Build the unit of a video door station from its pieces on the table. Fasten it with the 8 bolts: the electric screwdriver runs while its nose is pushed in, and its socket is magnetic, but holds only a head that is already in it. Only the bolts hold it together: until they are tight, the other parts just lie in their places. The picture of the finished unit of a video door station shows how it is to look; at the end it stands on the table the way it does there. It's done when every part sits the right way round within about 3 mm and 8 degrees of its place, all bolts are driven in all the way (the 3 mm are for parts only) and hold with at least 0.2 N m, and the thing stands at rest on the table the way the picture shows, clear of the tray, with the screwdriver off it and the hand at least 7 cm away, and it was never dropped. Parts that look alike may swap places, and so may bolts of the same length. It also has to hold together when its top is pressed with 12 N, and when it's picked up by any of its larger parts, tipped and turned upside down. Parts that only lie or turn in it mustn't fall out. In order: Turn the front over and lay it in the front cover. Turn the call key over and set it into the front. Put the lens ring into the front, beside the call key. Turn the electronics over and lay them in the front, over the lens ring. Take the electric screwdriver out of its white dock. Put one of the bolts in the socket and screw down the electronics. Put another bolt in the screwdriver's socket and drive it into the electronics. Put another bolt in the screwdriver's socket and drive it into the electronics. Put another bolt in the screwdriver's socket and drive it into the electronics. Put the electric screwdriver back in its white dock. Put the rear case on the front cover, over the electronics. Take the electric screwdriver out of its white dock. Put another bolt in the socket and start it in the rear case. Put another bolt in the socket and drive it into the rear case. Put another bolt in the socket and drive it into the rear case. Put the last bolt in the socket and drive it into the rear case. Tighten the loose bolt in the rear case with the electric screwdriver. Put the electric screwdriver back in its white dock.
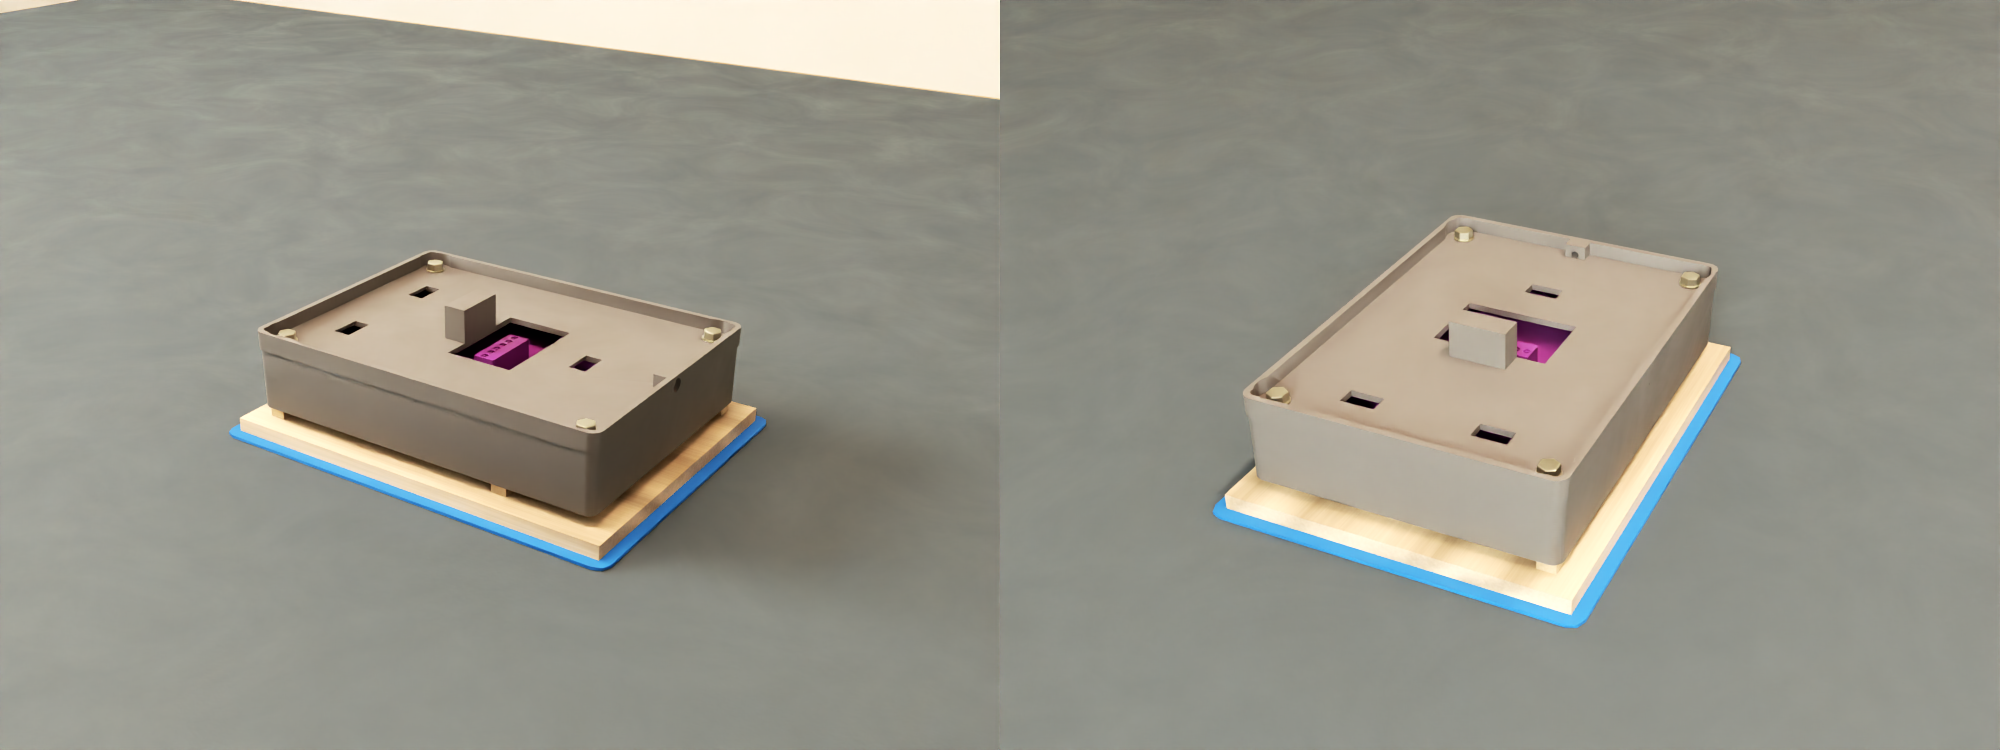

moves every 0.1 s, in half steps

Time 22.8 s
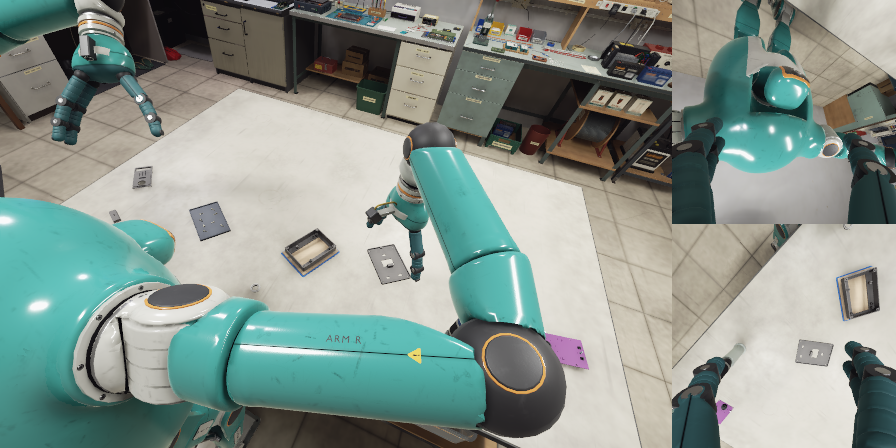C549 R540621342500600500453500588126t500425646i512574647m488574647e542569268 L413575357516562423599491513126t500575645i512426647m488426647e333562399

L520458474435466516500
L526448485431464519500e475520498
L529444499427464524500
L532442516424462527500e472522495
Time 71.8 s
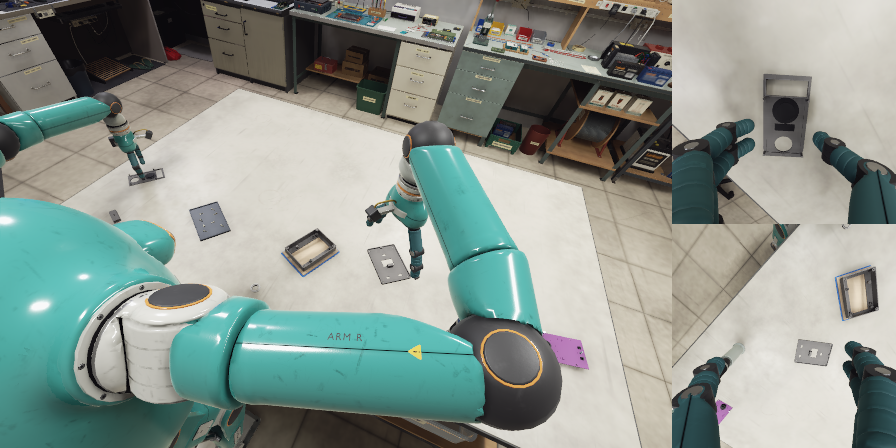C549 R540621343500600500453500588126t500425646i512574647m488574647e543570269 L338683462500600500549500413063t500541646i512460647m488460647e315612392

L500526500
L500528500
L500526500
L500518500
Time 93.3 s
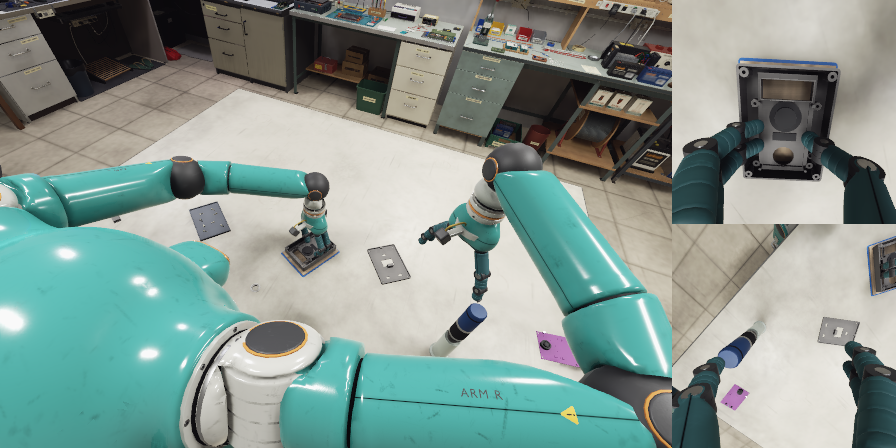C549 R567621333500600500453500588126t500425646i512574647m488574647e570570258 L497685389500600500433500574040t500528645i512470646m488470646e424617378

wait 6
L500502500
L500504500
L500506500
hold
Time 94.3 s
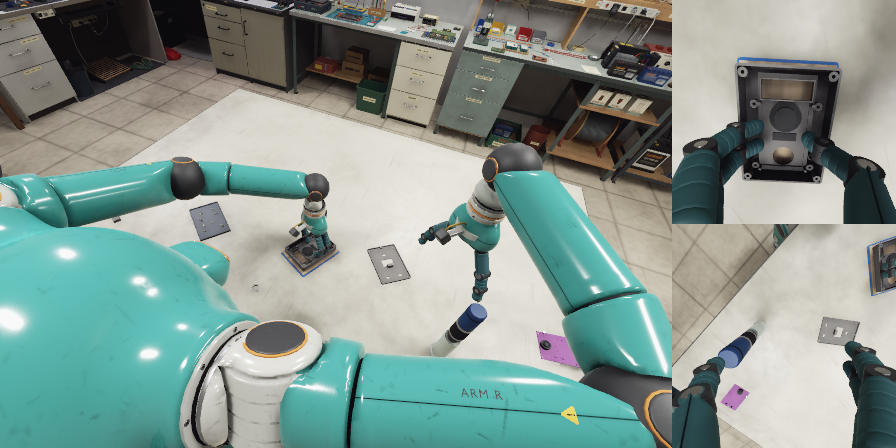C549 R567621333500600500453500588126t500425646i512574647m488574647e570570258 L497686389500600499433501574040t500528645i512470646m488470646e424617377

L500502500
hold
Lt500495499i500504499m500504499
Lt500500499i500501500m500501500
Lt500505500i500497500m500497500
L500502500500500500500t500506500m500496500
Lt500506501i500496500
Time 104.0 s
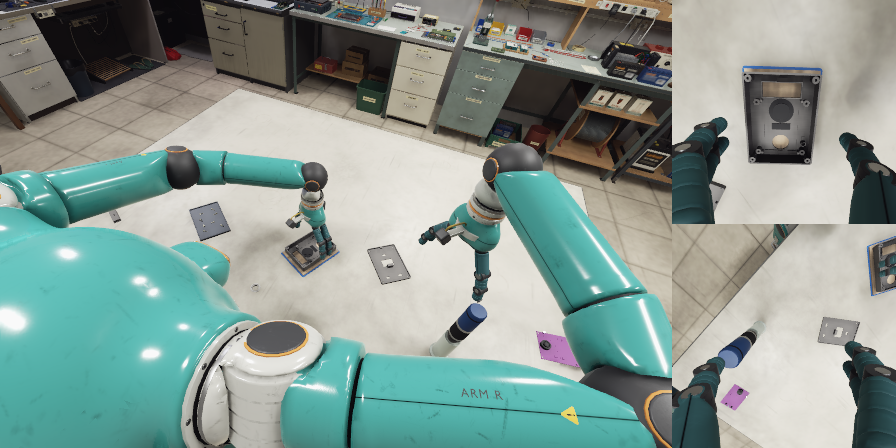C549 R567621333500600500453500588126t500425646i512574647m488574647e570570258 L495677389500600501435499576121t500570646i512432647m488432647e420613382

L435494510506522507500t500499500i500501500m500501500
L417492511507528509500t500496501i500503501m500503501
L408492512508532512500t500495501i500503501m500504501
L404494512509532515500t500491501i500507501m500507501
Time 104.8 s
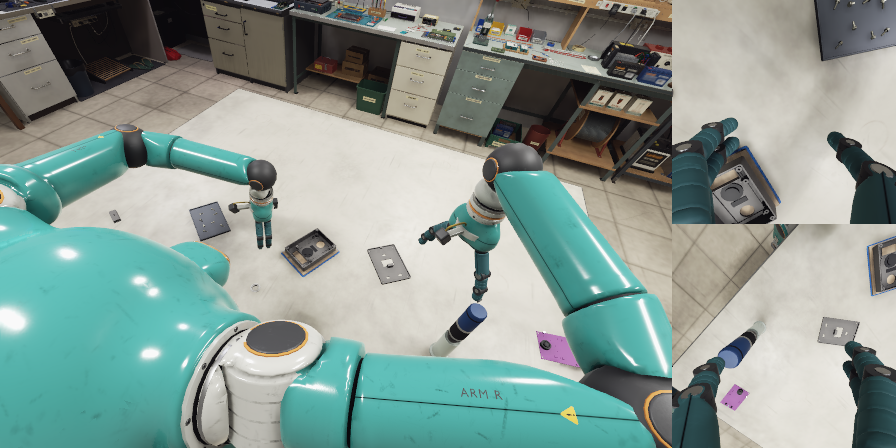C549 R567621333500600500453500588126t500425646i512574647m488574647e570570258 L456675395487598516477481595098t500557647i512442648m488442648e390608393

L405500514504532517500
L405500514504532517500t500495500i500505500m500505500
L402502511503530519500t500498500i500503500m500503500
L402500511505530519500t500496500i500504500m500504500
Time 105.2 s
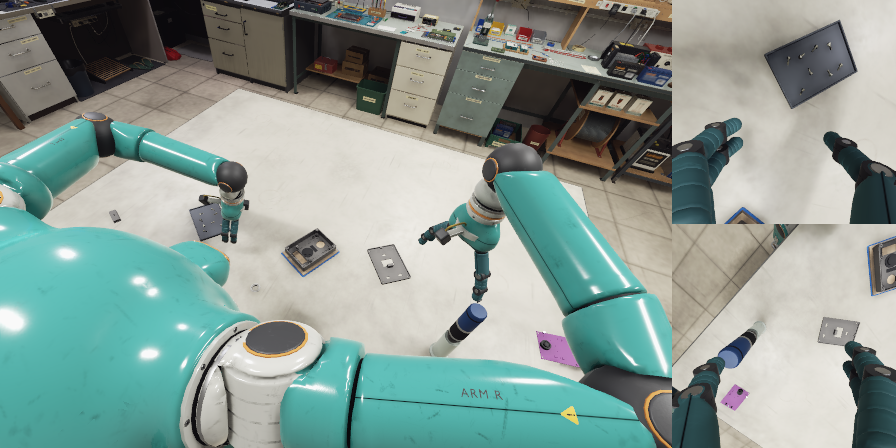C549 R567621333500600500453500588126t500425646i512574647m488574647e570570258 L434675398479595523503477597089t500553647i512446648m488447648e374603393

L404500512503532519500t500495500i500505500m500505500
L403500514502532520500t500494499m500505499
L403500514502530520500t500495499i500505499m500505499
L404500512502530520500t500495499i500505499m500505499
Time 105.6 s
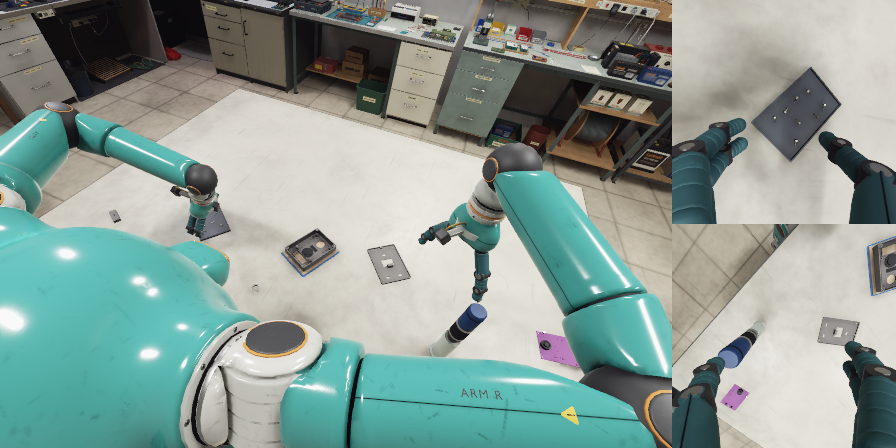C549 R567621333500600500453500588126t500425646i512574647m488574647e570570258 L413675400472591532529477593078t500547646i512451648m488452647e358598391

L404500512502528522500t500495499i500506499m500505499
L403502514501528524500t500494500i500506500m500506500
L403502514499528523500t500494500i500506500m500506500
L403502514499528523500t500493499i500507499m500507499
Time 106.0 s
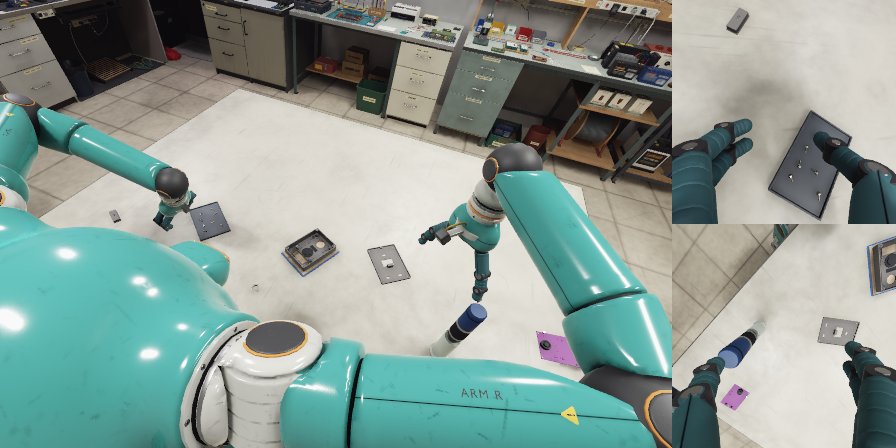C549 R567621333500600500453500588126t500425646i512574647m488574647e570570258 L391675403465586538552484584065t500540646i512458647m488459647e345592386

L403502514499528523500
L403502514499528523500
L403504514498528525500m500502499
L403506514498526525500t500499499i500501499
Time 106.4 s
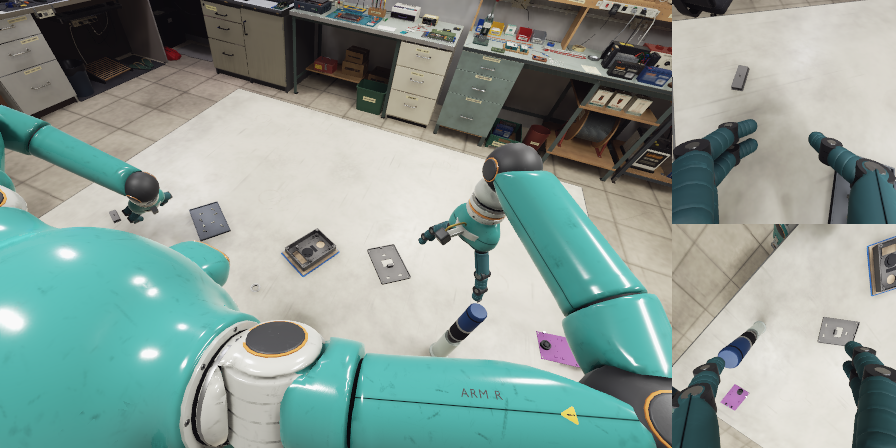C549 R567621333500600500453500588126t500425646i512574647m488574647e570570258 L370675407459579546571496570055t500535645i512463646m488464645e332587378

L401506513498524525500e459476463
L402508511497524527500
L406510513497524527500m500500499
L417514511497520523500
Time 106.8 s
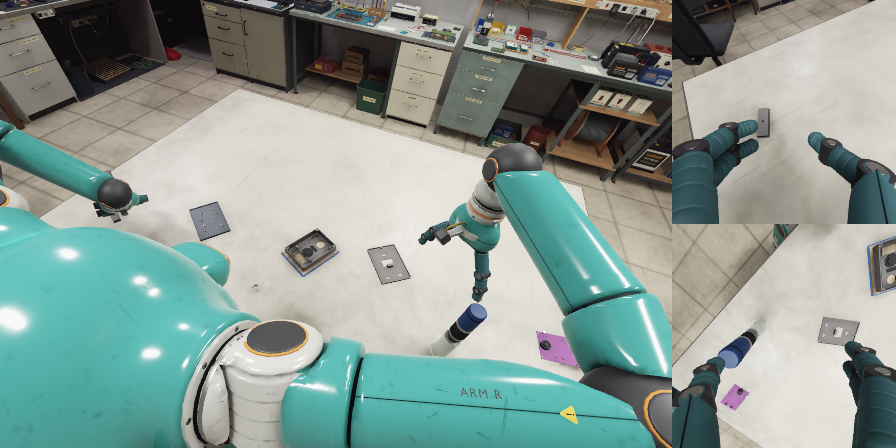C549 R567621333500600500453500588126t500425646i512574647m488574647e570570258 L348677409453572552582513556053t500535644i512464645m488465645e323582370

L432520508497518518500t500500499m500500499
L450526505498512514500i500501499
L472526504501506509500
L488522502t500499499
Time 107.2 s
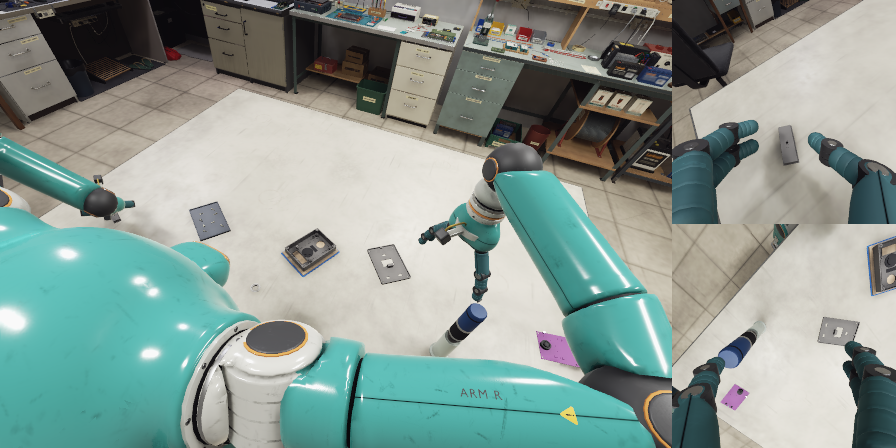C549 R567621333500600500453500588126t500425646i512574647m488574647e570570258 L337682411451567555585523548052t500535643i512465644m488465644e321584367

L496516500499500502500i500500499m500501499
L500510500
L500504500500500500500t500500499i500500499
Lm500500499
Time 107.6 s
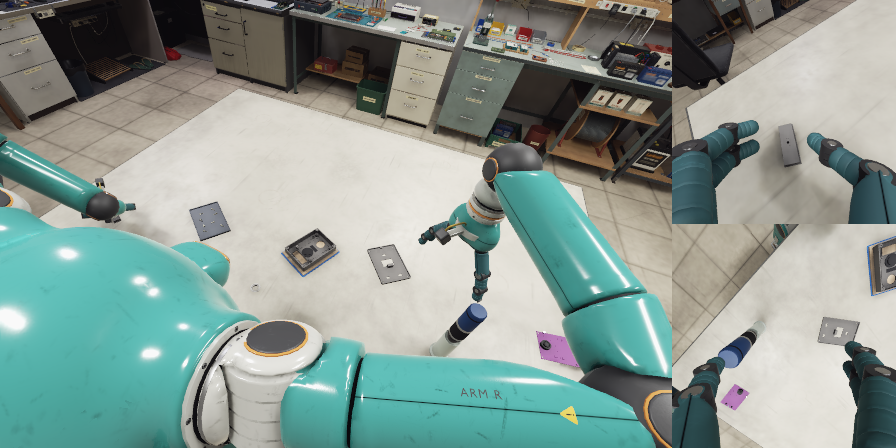C549 R567621333500600500453500588126t500425646i512574647m488574647e570570258 L337684411451567555585523547051t500534642i512465643m488466643e322585368

L500498500
Li500500499
hold
hold
Lt500499499m500500499
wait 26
L500504500t500501500i500500499
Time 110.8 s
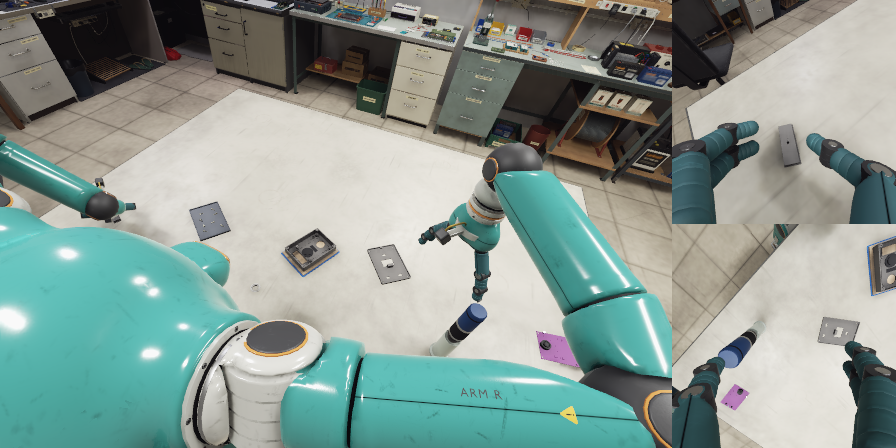C549 R567621333500600500453500588126t500425646i512574647m488574647e570570258 L337684411451567555585523548049t500532640i512466642m488466641e322585368

L502512501
L502520501500502500500t500502500m500499500
L502526501i500499500
L500526500
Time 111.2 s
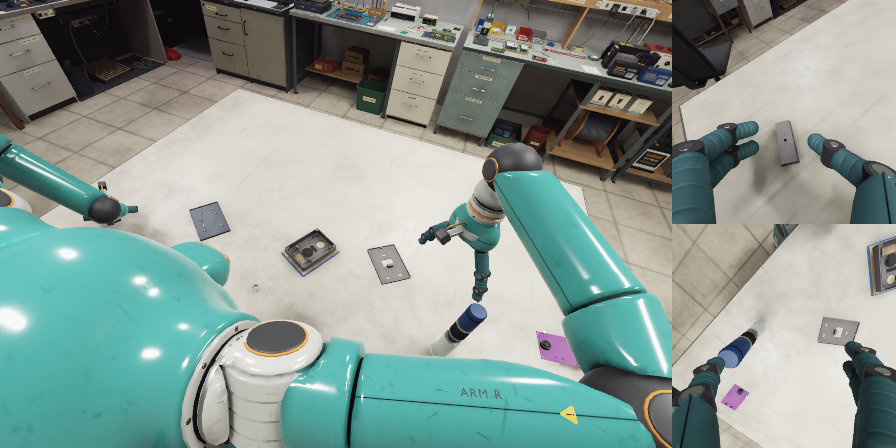C549 R567621333500600500453500588126t500425646i512574647m488574647e570570258 L337688411451567556585523547051t500534640i512466641m488466641e323588370

L500522500
L500516500
L498518499t500502500m500500499
L497518497i500500499
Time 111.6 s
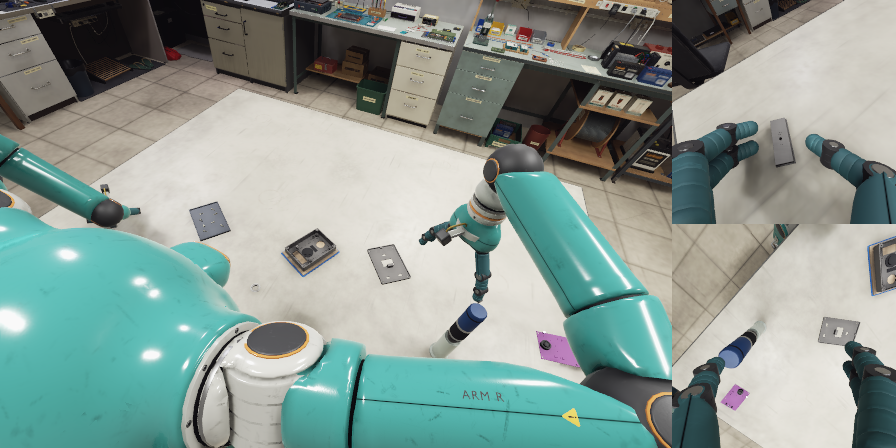C549 R568621332500600500453500588126t500425646i512574647m488574647e571570258 L337690412452566557585522547048t500531638i512465641m488465641e324590371

hold
Lt500505501
Lt500504501
Lm500500499
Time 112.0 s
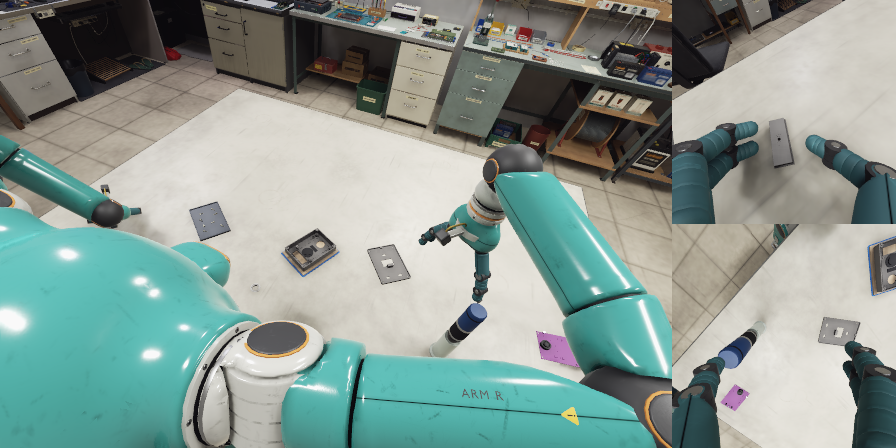C549 R568621333500600500453500588126t500425646i512574647m488574647e571570259 L337690412452566557586521547049t500531637i512465640m488466640e324590371

Li500500499
Lt500503501m500501498
Lt500502501i500501499
Lt500502500i500501498
Lt500501500i500501498m500501499
Li500501498m500501499
Lt500501500m500501498
Lt500500499i500501499
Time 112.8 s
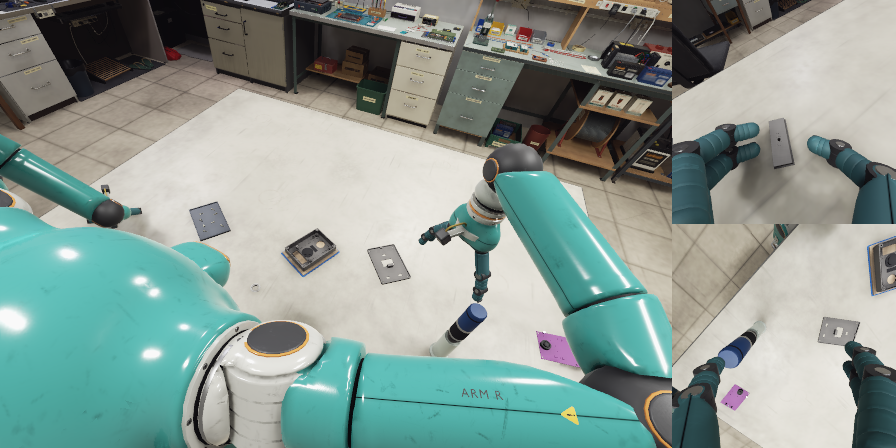C549 R567621333500600500453500588126t500425646i512574647m488574647e571570258 L337691412452566557585521547048t500532635i512467637m488468637e324590371

Li500501498m500500498
Lm500500498
Lt500500499m500501498
Li500501498
Lt500499499m500501498
Li500501498
Lt500499499m500501498
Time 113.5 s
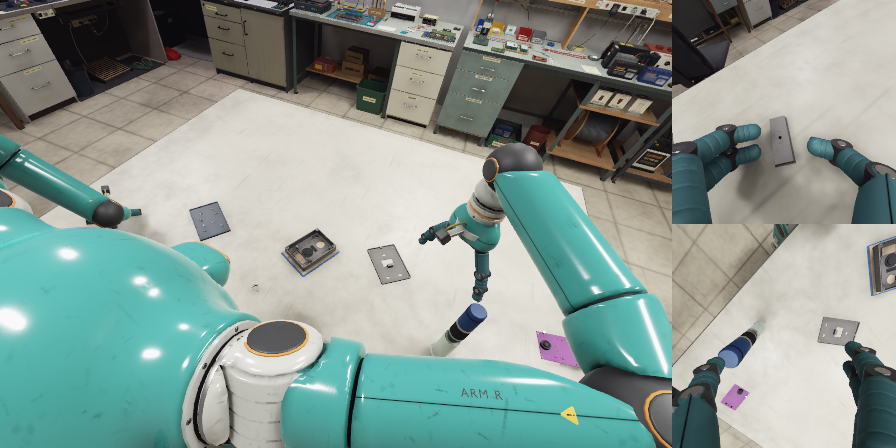C549 R567621333500600500453500588126t500425646i512574647m488574647e570570258 L337691412451567556585522547044t500531631i512470633m488470632e324591371

Lt500499499i500501498
Lt500499499
Lt500498498i500502497m500502498
Lt500494498i500505498m500506498
Lm500505498
Lt500496499i500503499
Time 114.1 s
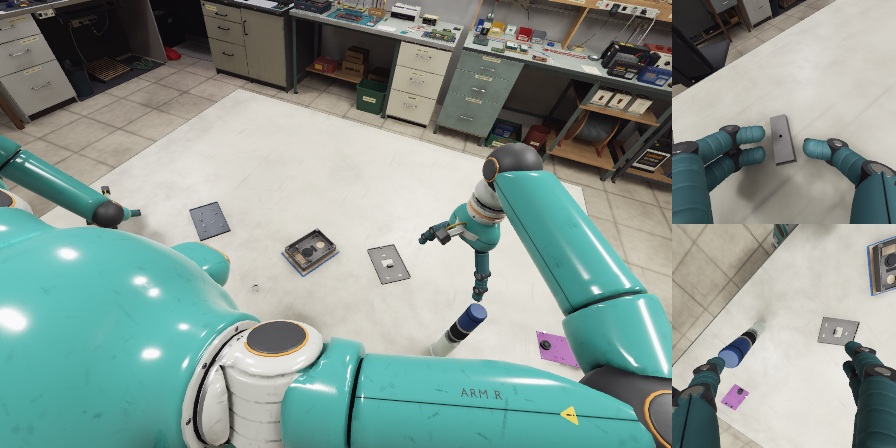C549 R567621333500600500453500588126t500425646i512574647m488574647e570570258 L337692411451567556585523547034t500526629i512475630m488475630e324591371

Lt500497499i500502499m500502499
Lm500502500
L498502499t500498500i500502500
Lt500498500i500502500m500502500
Lt500498500i500502500m500502500
Lt500498500i500502500m500502500
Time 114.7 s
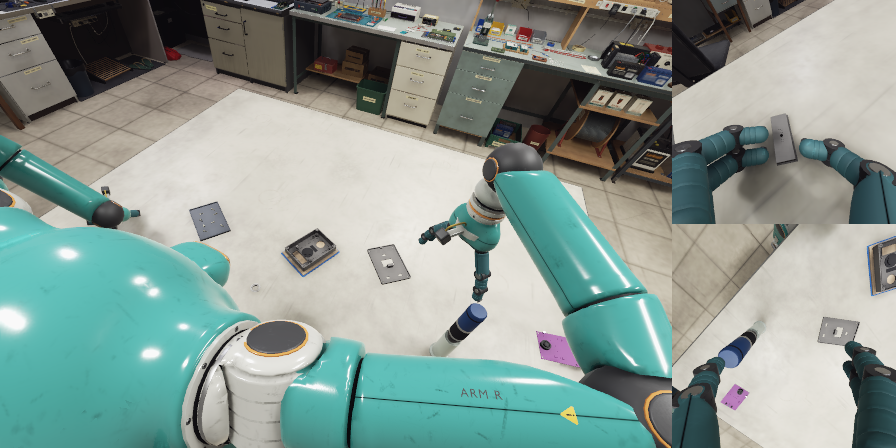C549 R567621333500600500453500588126t500425646i512574647m488574647e570570258 L337692411451567556585523547027t500523628i512478629m488479629e324591371

Lt500498500i500502500m500502500
Lt500498500i500502500m500502500
Lt500498500i500502500m500502500
Lt500498500i500502500m500502500
Lt500498500i500502500m500502500
Lt500498499i500502500m500502500
Lt500498499i500502500m500502500
Lt500498500i500502500
Lt500498500i500502500m500502500
Lt500498500i500502500
Lt500498500i500502500m500502500
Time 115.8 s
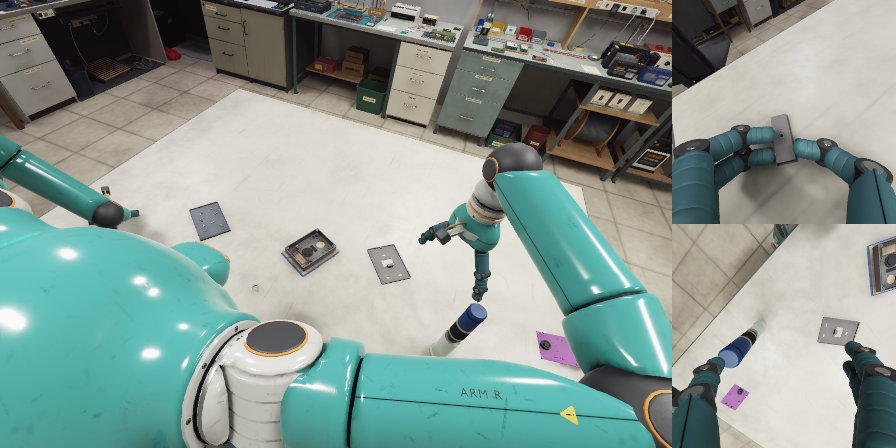C549 R567621333500600500453500588126t500425646i512574647m488574647e570570258 L337692411451567556585523547016t500517628i512484629m488484629e324591371

Lt500498500
Lt500498500i500502500m500502500
hold
Lt500498500i500502500m500502500
Lm500503499
Lt500497499
Li500501500m500504499
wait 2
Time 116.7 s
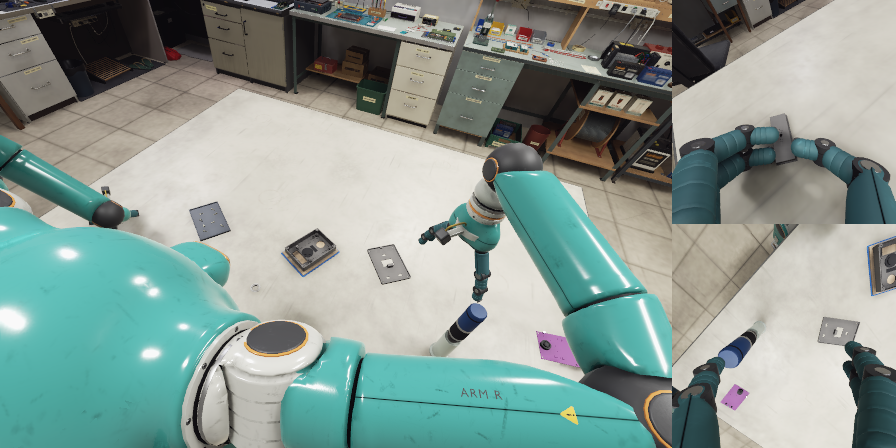C549 R567621333500600500453500588126t500425646i512574647m488574647e570570258 L337692411451567556585523547012t500516629i512488629m488485630e324591371

Li500501500
hold
Lt500497499
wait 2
Lm500505499
L499500502501500498500
L497494501502498496500
L497488501508490492500t500496498i500501500
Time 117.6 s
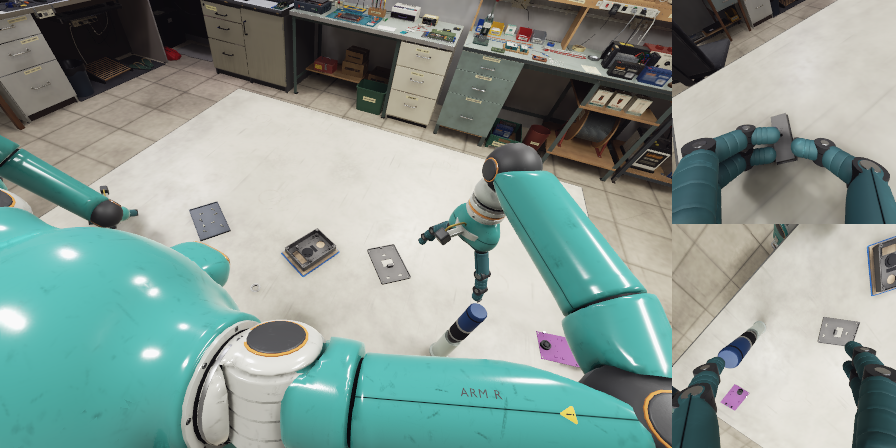C549 R567621333500600500453500588126t500425646i512574647m488574647e571570258 L337691411452567556585521548011t500515629i512488629m488485631e324590370

L497480501514482486500
L497478503520474478500
L495478502526464470500t500498499i500501500m500503499
L495484502530458465500i500501500
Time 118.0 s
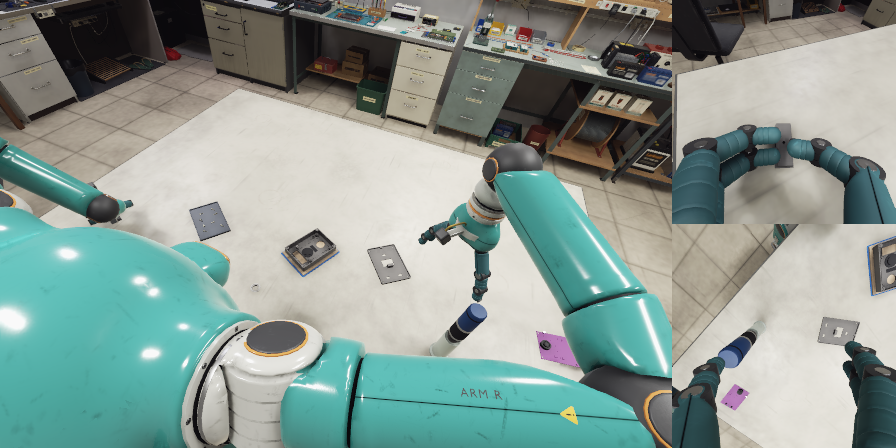C549 R567621333500600500453500588126t500425646i512574647m488574647e570570258 L336686412451567556573496568005t500512627i512489629m488490629e321588368

L500506500494510508500t500499500i500501500
Lt500498500i500501500m500501500
L504504502i500501500m500501500
Li500502500m500501500
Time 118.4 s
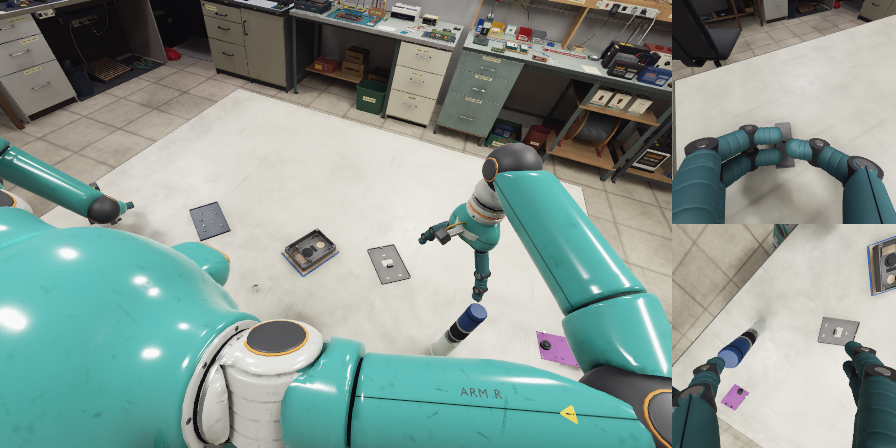C549 R567621333500600500453500588126t500425646i512574647m488574647e570570258 L336687412451567557579505562002t500510627i512490629m488491629e321588368

Lt500499500m500502500
Lt500499500
Lt500499500i500501500
Lt500499500i500501500m500501500
Lt500499500i500501500m500501500
Lt500499500i500501500m500501500
Lt500499500i500501500m500501500
Lt500499500i500501500m500501500
Lt500499500i500501500m500501500
Lt500499500i500501500m500501500
Lt500499500i500501500m500501500
Li500501500
Lt500499500i500501500m500501500
Li500501500
Lm500501500
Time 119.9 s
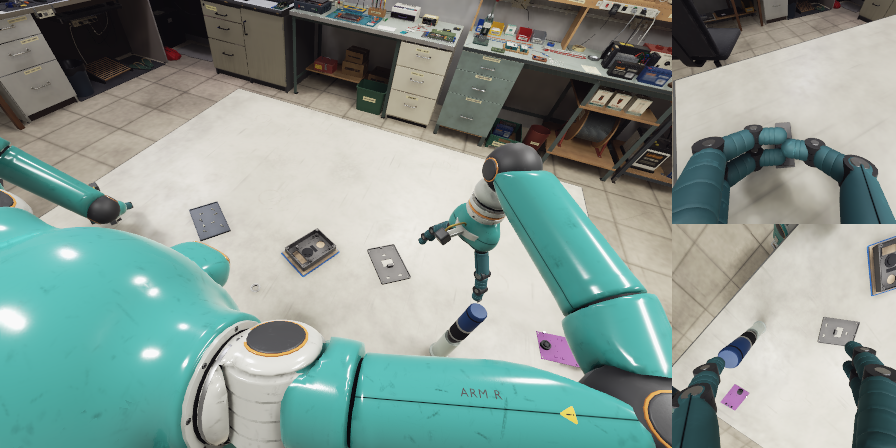C549 R567621333500600500453500588126t500425646i512574647m488574647e570570258 L336687412451567557579505562000t500506627i512495629m488495629e321588368

Lt500499500i500501500
Lm500501500
Li500501500
Lt500499500m500501500
Li500501500
hold
Lt500498500m500502500
Li500501500
Lm500502499
Li500502499
Lt500498499m500502499
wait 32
L500500500497502501500t500502500i500499500m500498500
L500500500497504503500t500505501i500495501m500495501
L500500500495506507500t500514501i500487501m500487500
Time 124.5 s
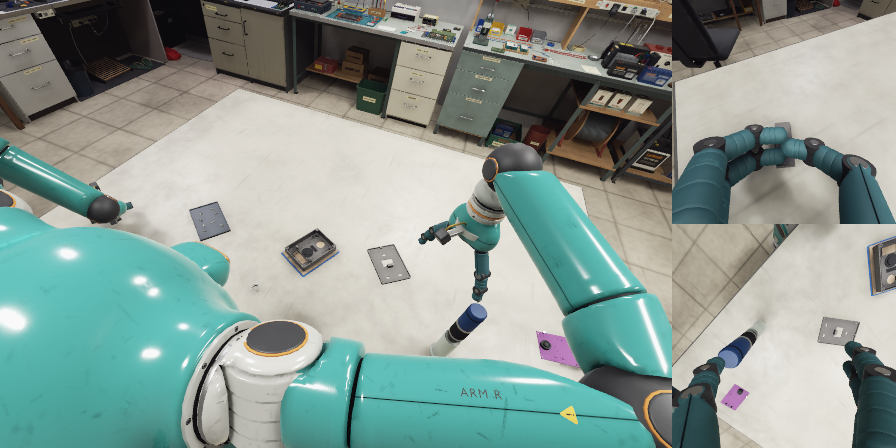C549 R567621333500600500453500588126t500425646i512574647m488574647e570570258 L336687412452567556579506561000t500507628i512494630m488494630e321588368

L500500500492510510500t500507501i500494501m500494500
L500500500489512511500t500511500i500489500m500489500
L500500500489514511500t500509500i500491500m500490500
L500500500492512510500
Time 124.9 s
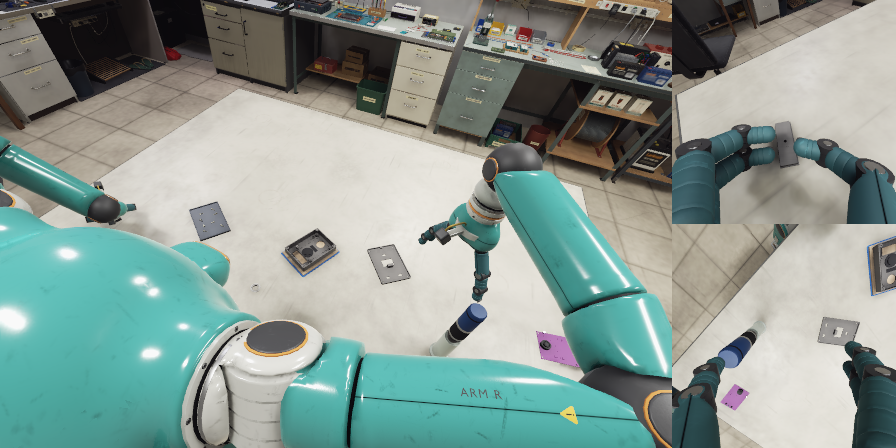C549 R567621333500600500453500588126t500425646i512574647m488574647e570570258 L336688412451567556583517553021t500520629i512482630m488482630e322588368

L500498500492510508500
L502498501495508507500
L500500500496504505500
hold
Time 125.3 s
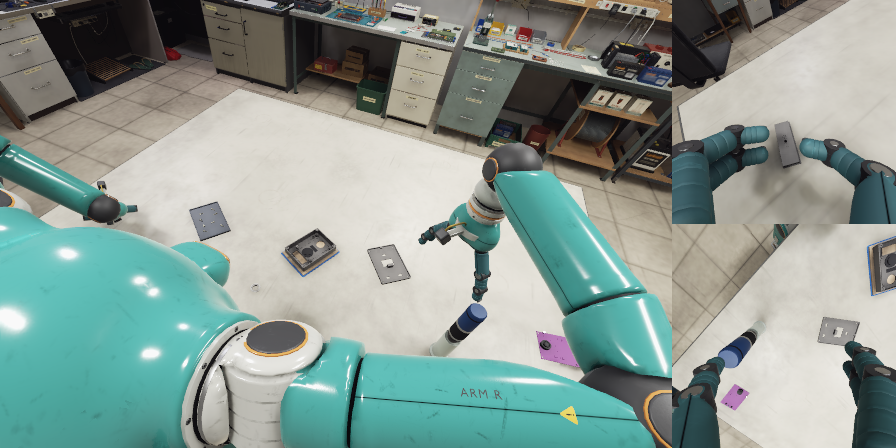C549 R567621333500600500453500588126t500425646i512574647m488574647e570570258 L336687412451567556585523547029t500524629i512478631m488477630e322588369

hold
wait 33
L502504501500498500500
L502508501502496501500
L502514501502494501500
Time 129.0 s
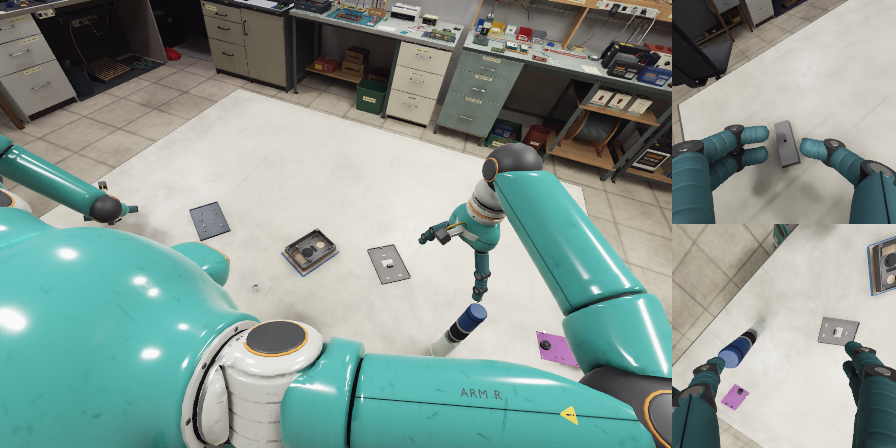C549 R567621333500600500453500588126t500425646i512574647m488574647e570570258 L336688412450567555584523548029t500524629i512478631m488477630e323589369

L502516501500492500500
L502514501
L502512501
L500510500
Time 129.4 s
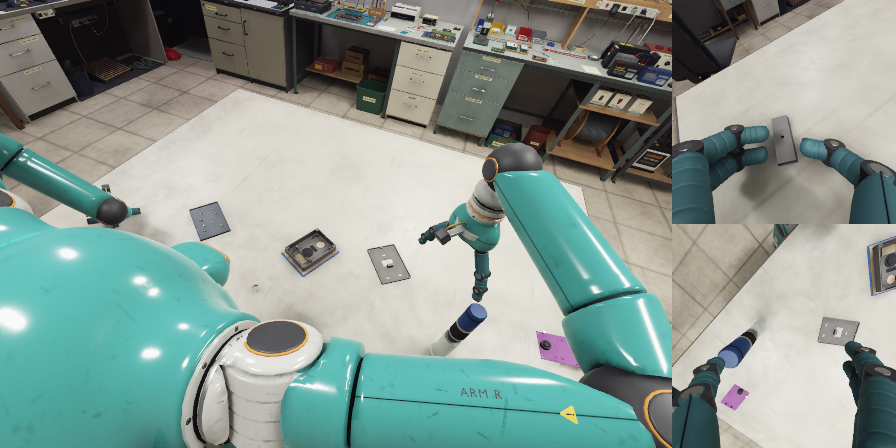C549 R567621333500600500453500588126t500425646i512574647m488574647e570570258 L337691412448567553583523551029t500524629i512478631m488477630e324591371

L500506500
hold
hold
hold
Lt500500501
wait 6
Lt500501500
hold
hold
Lt500498500i500502500m500502500
Lt500495500i500505500m500505500
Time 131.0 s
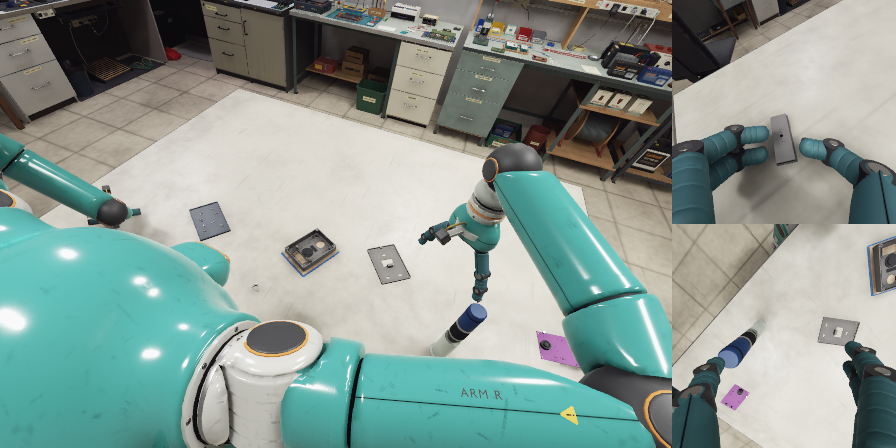C549 R567621333500600500453500588126t500425646i512574647m488574647e570570258 L337692412448567553583523551028t500523629i512478631m488477630e325592371

hold
Lt500496500i500505500m500505500
Lt500497500i500505500m500505500
Li500505500m500505500
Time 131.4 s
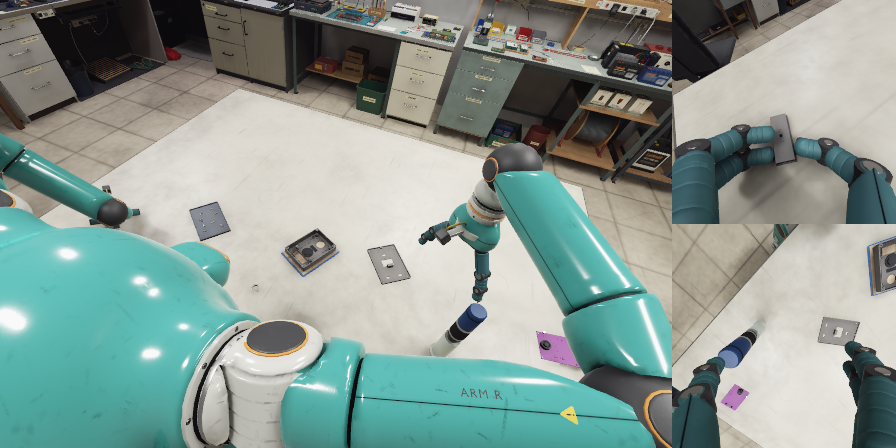C549 R567621333500600500453500588126t500425646i512574647m488574647e570570258 L337692412448567553583523551018t500518630i512484631m488483630e325592371

Lt500497500i500505500m500505500
Lt500496500i500505500m500505500
Lt500501500i500505500m500499500
Li500505500
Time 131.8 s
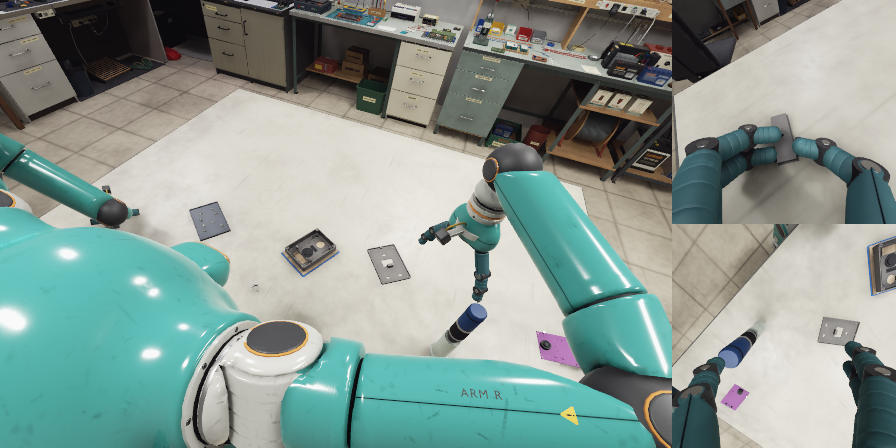C549 R567621333500600500453500588126t500425646i512574647m488574647e570570258 L337692412448567553583523551012t500517630i512490631m488486631e325592371

Li500505500
Lt500498499i500500499m500501500
Lt500496499i500501499m500503500
Lt500494498i500501499m500504499
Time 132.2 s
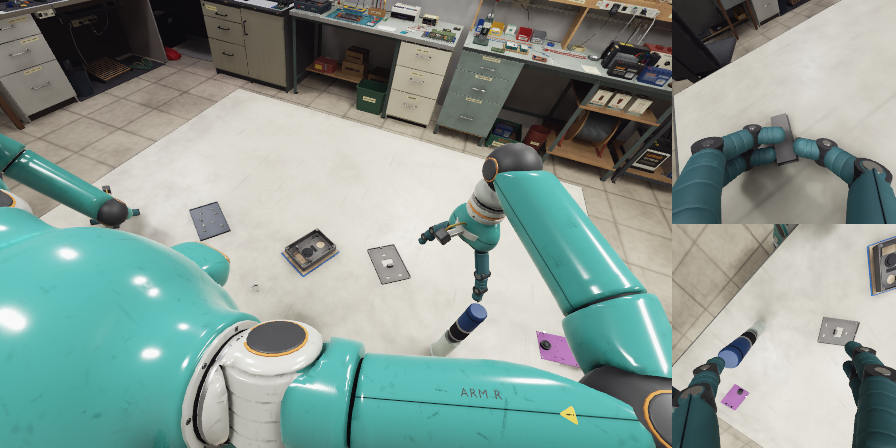C549 R567621333500600500453500588126t500425646i512574647m488574647e570570258 L337692412448567553583523551010t500517629i512493630m488485630e325592371

Li500502499
Lm500505498
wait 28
L500500500
L500498500
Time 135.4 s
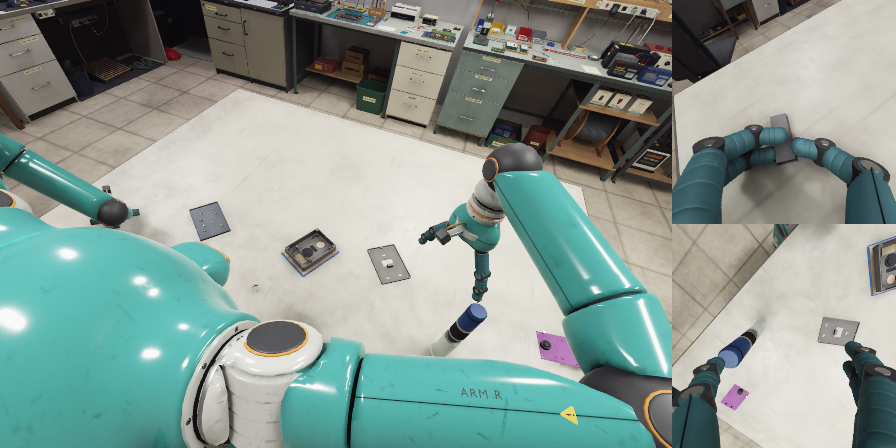C549 R567621333500600500453500588126t500425646i512574647m488574647e570570258 L337692412448567553583523551009t500516630i512495629m488485631e325592372

L500494500
L499490502
L499490502
L500492500m500506497
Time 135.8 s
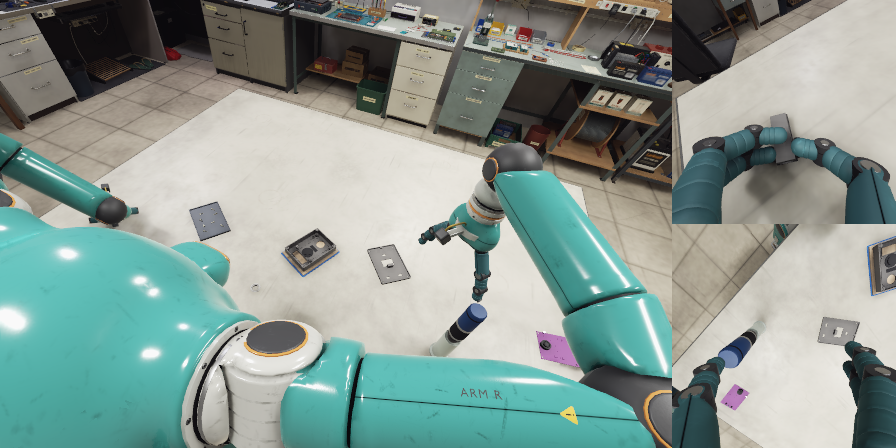C549 R567621333500600500453500588126t500425646i512574647m488574647e570570258 L337690412448567553583523551009t500516630i512495629m488485631e324591371

L500494500
hold
hold
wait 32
L500500500503498499500
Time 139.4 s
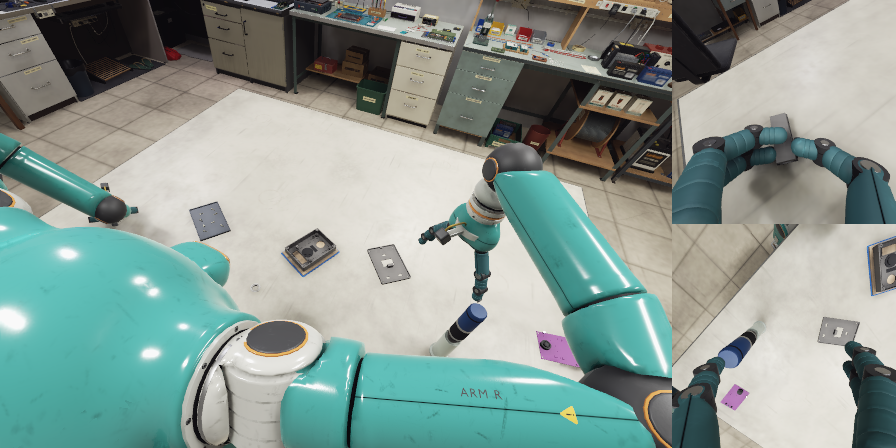C549 R567621333500600500453500588126t500425646i512574647m488574647e570570258 L337690412448567553583523551009t500516630i512495629m488485631e324590371

L498496499507494494500
L498492499511486489500
L496488500518476482500
L494486500524468473500
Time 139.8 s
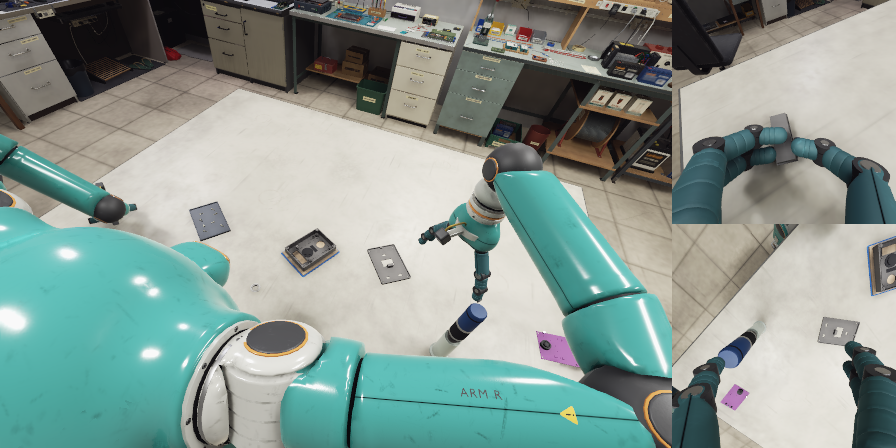C549 R567621333500600500453500588126t500425646i512574647m488574647e570570258 L336688412448566554578512561009t500516630i512495629m488485631e323590370

L493486501531460467500
L495488502534456465500
L495492502536454465500
L495494502536454465500
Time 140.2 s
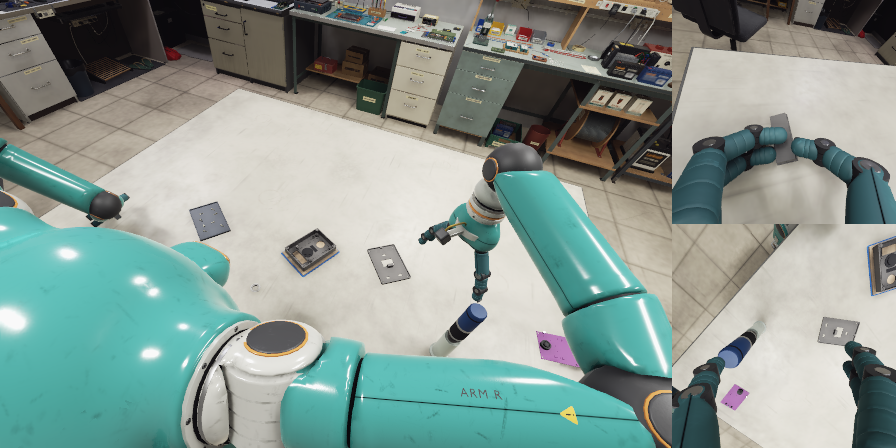C549 R567621333500600500453500588126t500425646i512574647m488574647e570570258 L335685412448566554553476581009t500516630i512495629m488485631e320589367

L495496502537454463500
L496496500539456464500
L494496500539456464500
L495496502538456466500e499500497
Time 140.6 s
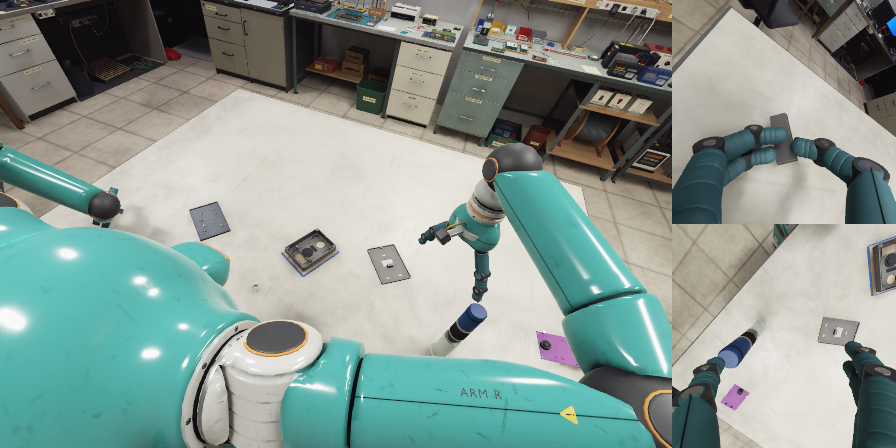C549 R567621333500600500453500588126t500425646i512574647m488574647e570570258 L334685412447565555514443581009t500516630i512495629m488485631e319589365

L495496502539456464500t500497499
L497496503539456464500
L496502500539456464500
L498498504541456465500t500496498i500501500m500506497
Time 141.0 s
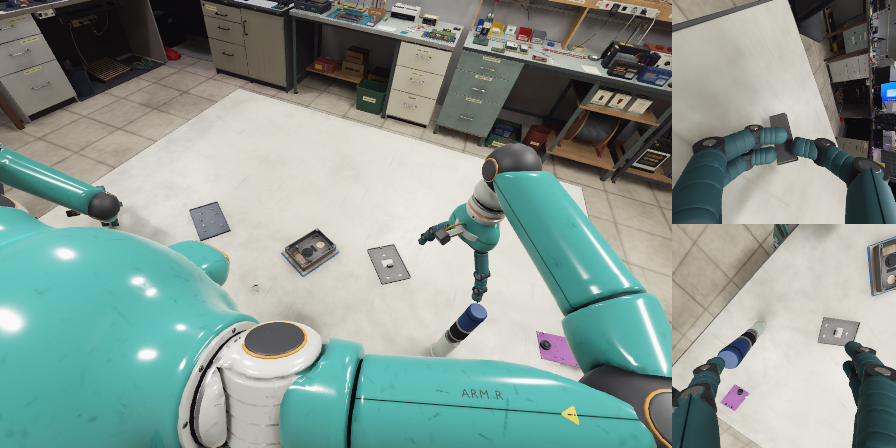C549 R567621333500600500453500588126t500425646i512574647m488574647e571570259 L333684413446563556472424558009t500516630i512495629m488486631e318590364

L497498503541458465500
L497498503541460465500t500495498
L498498504541458463500
L498500504541458463500e501510503
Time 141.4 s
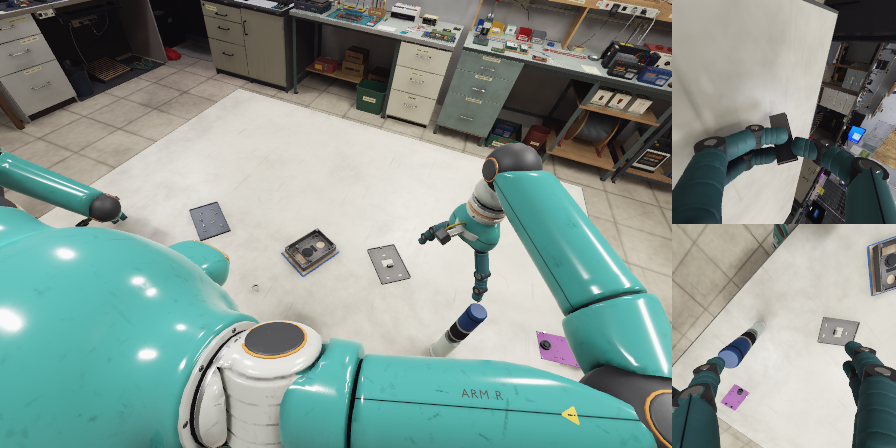C549 R567621333500600500453500588126t500425646i512574647m488574647e570570258 L332683414444560557438424519008t500516630i512495629m488486631e318593363

L498502506541460463500
L500502506543460464500
L498500506545460465500
L498506504543462466500
